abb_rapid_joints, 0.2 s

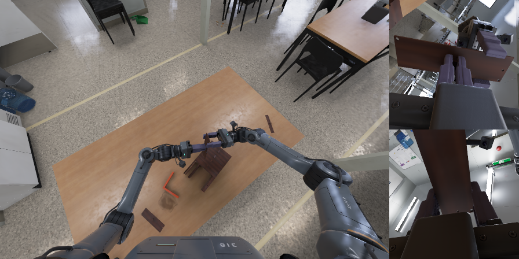R joints 41 41 -78 76 -26 69 -132, 415 -65 391, -20 97 16, -91 -25 34, 49. L joints -2 9 -14 92 -64 -1 112, 392 -46 345, 20 -96 -17, 37 -9 93, 7. Torso joints 687. Base. Head 0 68. Camera 217 0 1035, 38 0 -93, 0 -100 0
T_ROB_R: MoveAbsJ [41.4,40.6,-78.3,75.6,-26.1,68.8,-132.0], vmax, fine, tool0;
T_ROB_R: g_MoveTo 49.4;
T_ROB_L: MoveAbsJ [-1.8,9.4,-13.9,92.0,-64.2,-1.1,112.1], vmax, fine, tool0;
T_ROB_L: g_MoveTo 6.8;
Set_torso [686.6];
Set_base [0.0,0.0,0.0];
Set_head [0.1,68.0];

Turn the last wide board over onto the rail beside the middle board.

T_ROB_R: g_MoveTo 66.4;
T_ROB_L: MoveAbsJ [-1.7,9.4,-13.9,92.0,-64.2,-1.2,112.2], vmax, fine, tool0;
T_ROB_L: g_MoveTo 0.0;
